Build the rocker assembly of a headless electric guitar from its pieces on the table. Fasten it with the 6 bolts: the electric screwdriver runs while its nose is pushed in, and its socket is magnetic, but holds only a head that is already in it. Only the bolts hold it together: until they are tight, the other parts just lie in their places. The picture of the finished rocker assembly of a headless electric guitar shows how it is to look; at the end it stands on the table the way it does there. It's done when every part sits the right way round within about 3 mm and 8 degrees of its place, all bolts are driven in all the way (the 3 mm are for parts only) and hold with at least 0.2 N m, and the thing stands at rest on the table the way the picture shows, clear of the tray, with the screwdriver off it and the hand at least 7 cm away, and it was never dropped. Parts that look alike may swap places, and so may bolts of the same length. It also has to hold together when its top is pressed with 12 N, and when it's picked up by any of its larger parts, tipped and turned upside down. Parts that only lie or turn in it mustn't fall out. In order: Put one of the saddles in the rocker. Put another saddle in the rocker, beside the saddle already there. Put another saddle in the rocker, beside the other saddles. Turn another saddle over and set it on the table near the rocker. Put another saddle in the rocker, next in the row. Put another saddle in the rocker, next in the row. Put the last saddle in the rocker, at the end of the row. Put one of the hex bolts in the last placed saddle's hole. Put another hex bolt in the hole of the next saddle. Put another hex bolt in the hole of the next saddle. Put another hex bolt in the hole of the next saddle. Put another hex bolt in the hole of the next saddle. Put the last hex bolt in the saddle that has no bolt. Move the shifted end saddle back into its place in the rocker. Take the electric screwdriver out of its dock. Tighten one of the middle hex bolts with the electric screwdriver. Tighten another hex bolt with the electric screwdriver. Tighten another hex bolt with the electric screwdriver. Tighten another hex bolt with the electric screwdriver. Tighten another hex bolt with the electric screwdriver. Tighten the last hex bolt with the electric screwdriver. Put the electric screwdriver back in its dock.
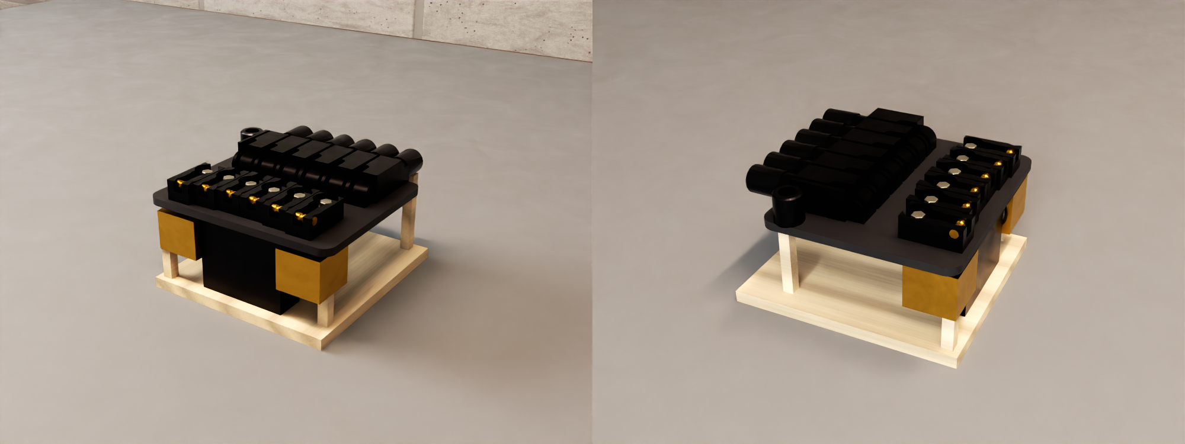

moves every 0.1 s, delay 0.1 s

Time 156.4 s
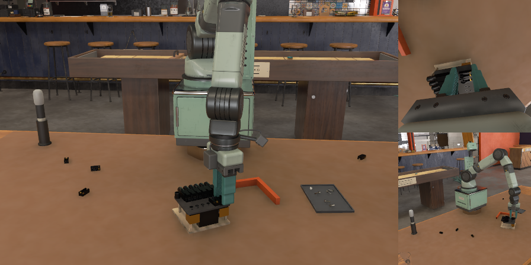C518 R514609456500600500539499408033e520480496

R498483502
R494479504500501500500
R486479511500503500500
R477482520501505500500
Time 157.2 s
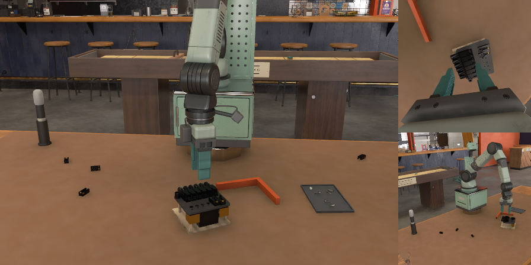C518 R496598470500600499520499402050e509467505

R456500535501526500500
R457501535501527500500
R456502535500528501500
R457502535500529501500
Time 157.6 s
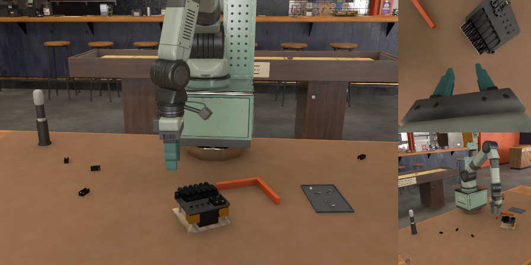C518 R480598482501600500487500401050e500464507

R457502535500529500500
R456502535500529500500
R457502535500528500500
R457502535501528500500
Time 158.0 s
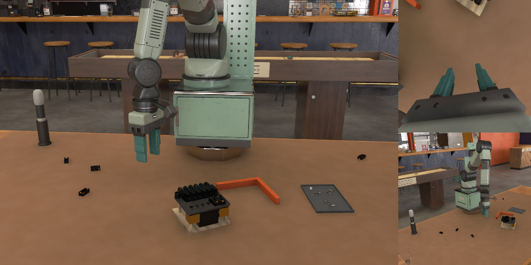C518 R463599496500600499449499414050e485463511

R456502535501528500500
R456502535500528500500
R457502535500528500500
R456502536500528500500
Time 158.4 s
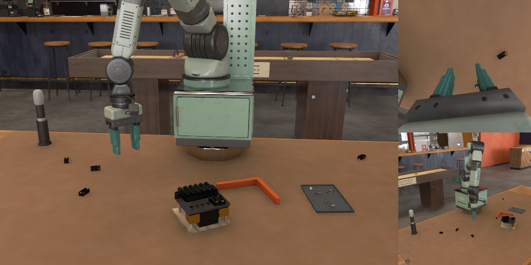C518 R445600510500600500420500440050e471463517

R457504534500524500500
R458506533500520501500
R462508530501515501500
R467511528501511500500
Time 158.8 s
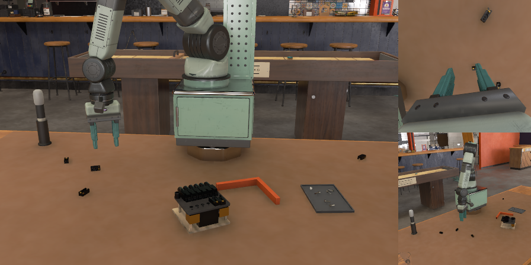C518 R427602524500600500405500470050e459466523

R474514522500507500500
R479515517
R487514510500501501500
R494512504500501500500
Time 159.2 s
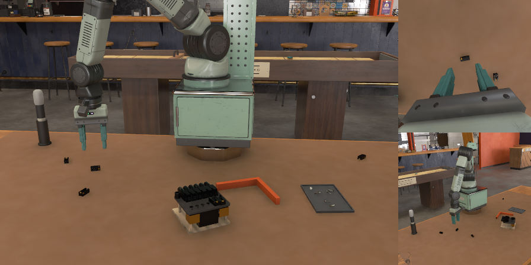C518 R417607533500600500402500478050e448472527

R498507501
hold
hold
hold
hold
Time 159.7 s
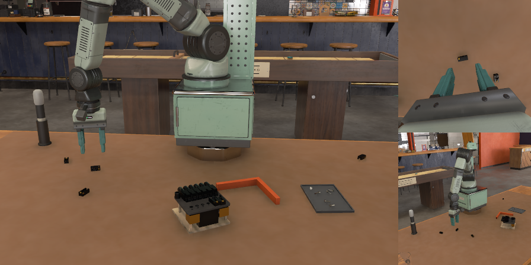C518 R416610533500600500402500479050e445475528

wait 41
R500501500500500500490
R501502498
R501505496
R503510492500499500500
R504516490500498500500
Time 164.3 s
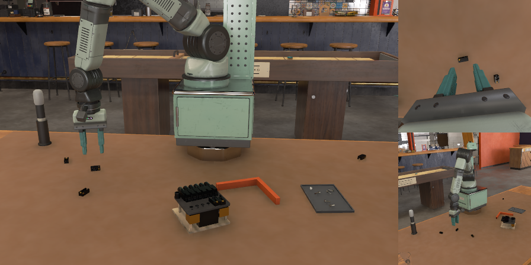C518 R417611532500600500402500479040e444476527

R504519489500497500500
R503520490
R502519493
R501516497
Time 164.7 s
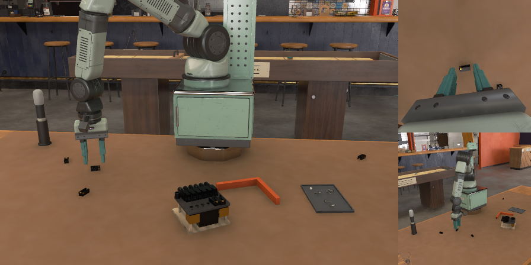C518 R418619528500600500403500476040e441483526

R501511499
R500507500
R500504500500499500500
hold
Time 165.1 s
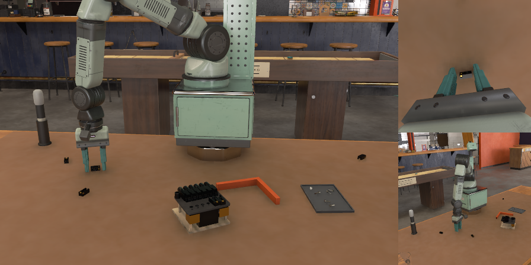C518 R418623528500600500403500476040e438485527

hold
R500499500500500500478
hold
R500500500
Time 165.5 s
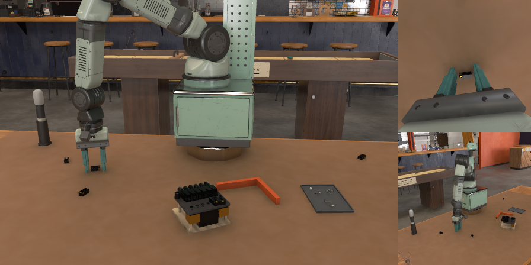C518 R418623528500600500403500475031e438485527

hold
hold
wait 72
R500500500498500500500
R500499500494500499500
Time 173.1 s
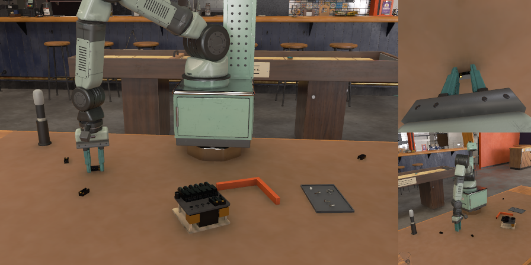C518 R418623528500600500403500475028e438485526

R500498501489500497500
R500497501483500495500e470500572
R500495502479500495500
R500495502475501494500
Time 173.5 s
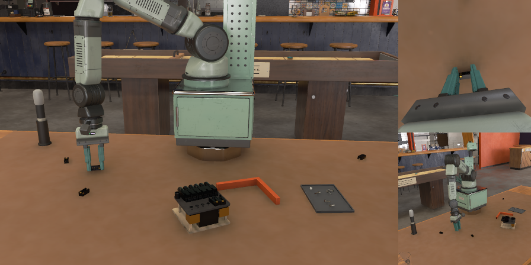C518 R418622528505598479403500475028e426485554

R499495501471500493500e482524594
R498495502467500492500
R499495503465500492500
R499497504465500491500
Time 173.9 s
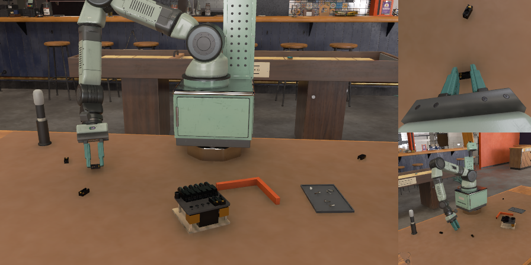C518 R418620529514583446403500475028e421493581

R499498504469500492500
R500500504475500494500
R500501503482500496500
R500501501489500497500
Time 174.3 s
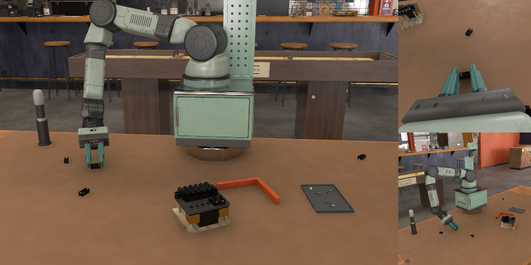C518 R418620530521554418403500475028e420510601

R499501500495500498500
R499500500498500499514
R500500500500500500511
hold
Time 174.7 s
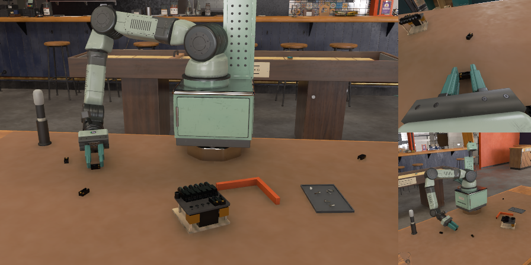C518 R418620531522547414403500475035e420516604

hold
R500500500502500501500
R500500501506500502500
R500499501513500503500
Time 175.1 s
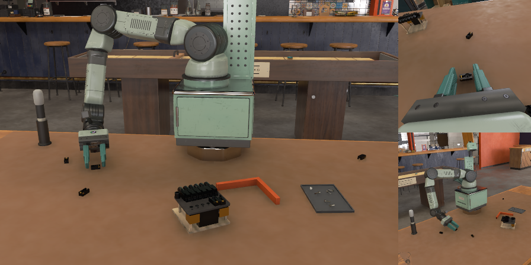C518 R418620531521549415403500475039e420515604

R500500501521500505500
R500500500529500507500
R500502502534500508500
R500503503535500508500
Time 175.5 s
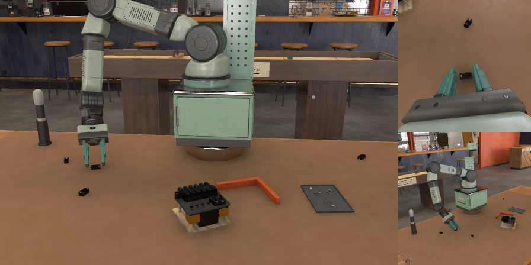C518 R418620531516575436403500475039e420502594

R500505504535500508500
R500505503533500508500
R499505503530500508500
R499504503524500506500e527492408
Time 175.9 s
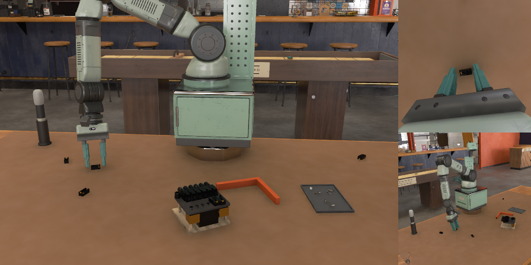C518 R417622533505598482403500476039e427485554

R499503502518500505500
R499502501512500503500
R500502501506500501500
hold
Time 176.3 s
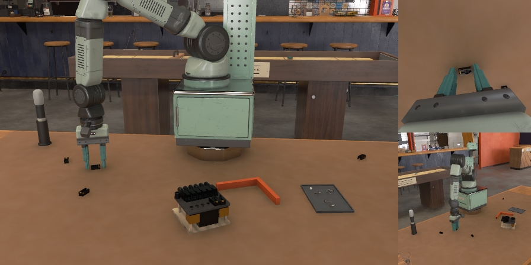C518 R417623533500600499403500476039e435485532

hold
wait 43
R500500499
R500500497
R501500495
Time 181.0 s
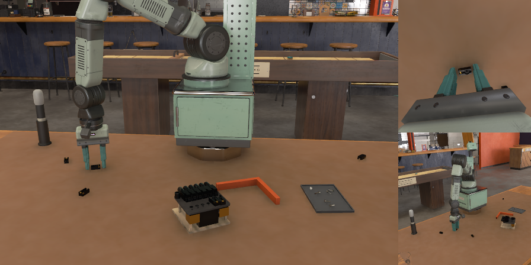C518 R417623533500600500403500476039e436485531

R501500495
R501500496
hold
R500500499
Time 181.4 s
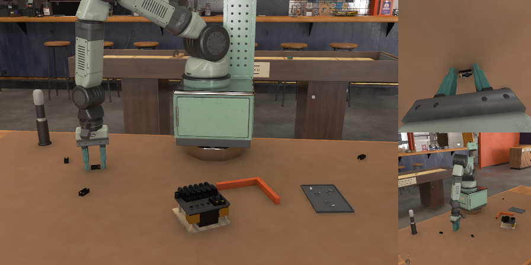C518 R417623531500600500403500476039e436485530

R500500500500500500479
hold
hold
hold
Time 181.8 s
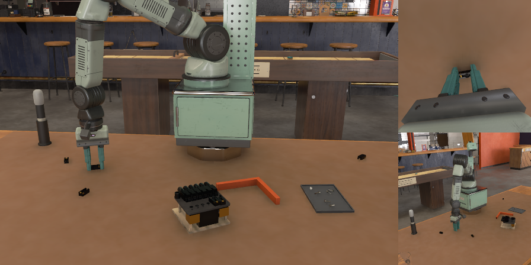C518 R418623531500600500403500476028e436485529

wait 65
R500497500
R500491500
R501484498500499500500
R504479496500498500500
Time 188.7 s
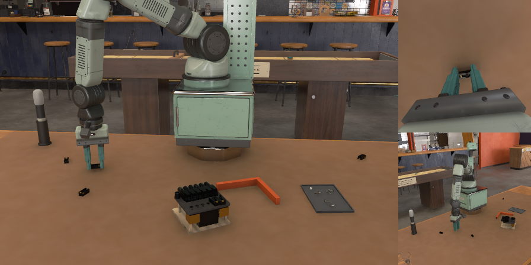C518 R418622531500600500403500475028e437484529

R512476489501493500500
R520478481501486500500
R527482474500476500500
R530485471500466500500
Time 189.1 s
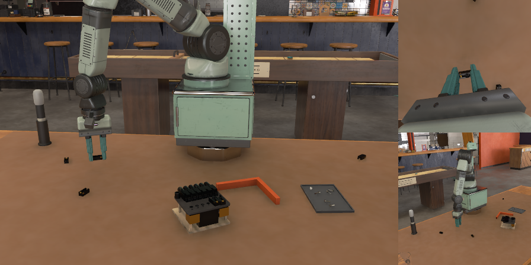C518 R422613527500600500406500466028e447476525

R530489472500460500500
R528491473500456500500
R525494476500454500500
R523496478500454499500
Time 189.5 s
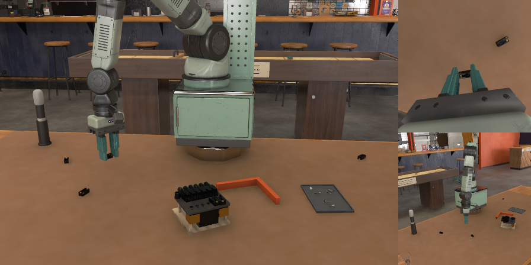C518 R435607515499600500443500418028e458470520

R523497478500453499500
R522497479500454500500
R522496479500455500500
R523496479500454500500
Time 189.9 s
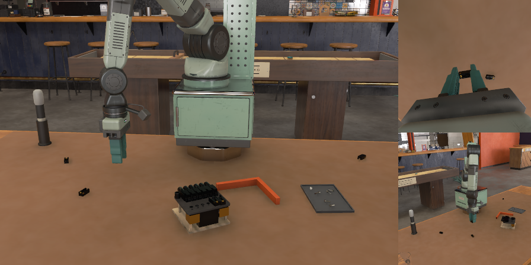C518 R444606506500600500506500400028e463468517

R522496479500454500500
R522496479500455500500
R522496479500454500500
R522496479500454500500
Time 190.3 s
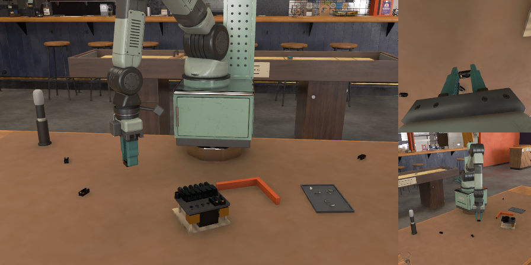C518 R452605498500600500559500419028e468467515

R522497479500454500500
R521497479500455500500
R522496479500455499500
R522496479500455500500
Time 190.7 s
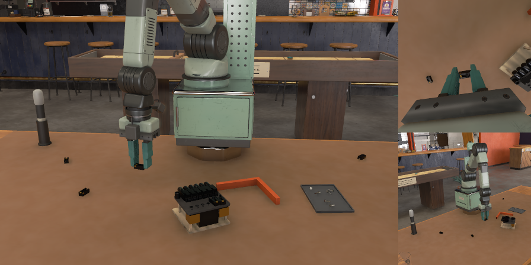C518 R462603489500600500598500480028e474467512

R523496479500453500500
R522496478500453500500
R522496479500455500500
R523496479500454500500
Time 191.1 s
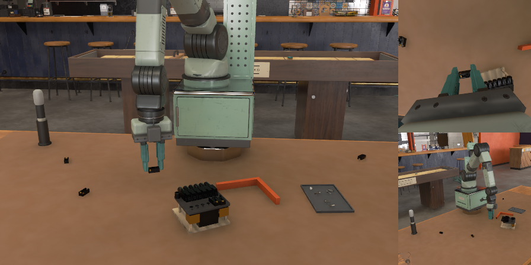C518 R470602481500600500593500537028e477467510

R523496479500453500500
R522496479500454499500
R522497479500455499500
R523497478499455500500
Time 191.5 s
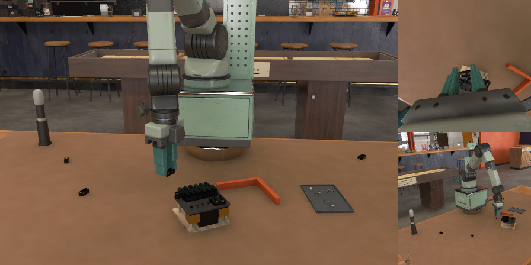C518 R481600471500600500543500590028e476469508

R526498475499456500500
R529499473500458500500
R530501471500464500500
R529504472500472500500
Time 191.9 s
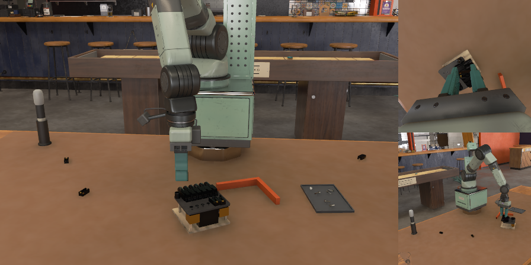C518 R491599462500600500490500599028e476472505

R526509476500481500500
R520513481499489500500
R512515488499494500500
R505513495
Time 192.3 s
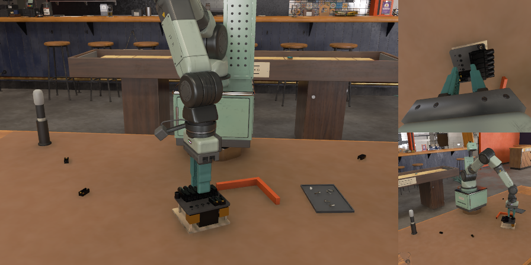C518 R502603452500600500460500592028e480481497

R501509499
hold
hold
hold
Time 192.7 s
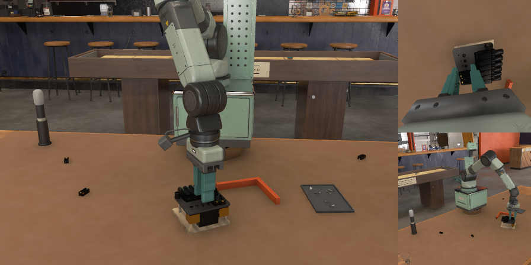C518 R502606451500600499459500591028e480483496

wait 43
R500501500
R500503499
R501505499
R502507500500501500500
R503507502
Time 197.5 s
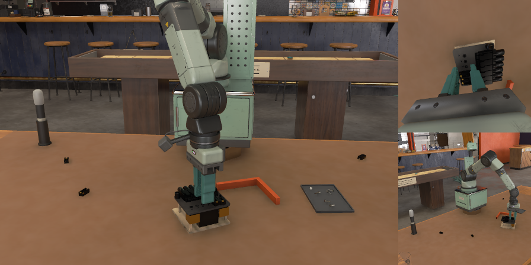C518 R503608451500600499459500591028e480484495

R502506502
R501504501
R500503500
hold
